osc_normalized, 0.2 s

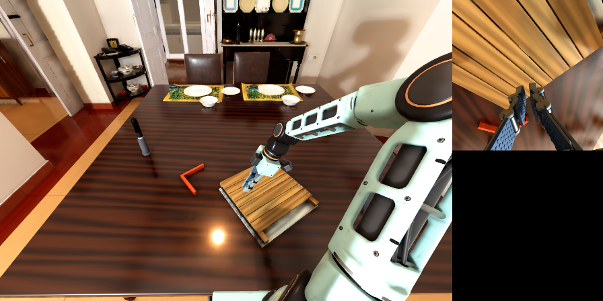R 453 45 105, -2 38 -93, -100 -6 0, 10. Base. Camera 4 134 688, 75 -1 -66, -1 -100 0

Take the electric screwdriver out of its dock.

[0.000, 0.000, 0.000, 0.000, 0.000, 0.000, 0.85, -0.006, 0.222, 0.000]
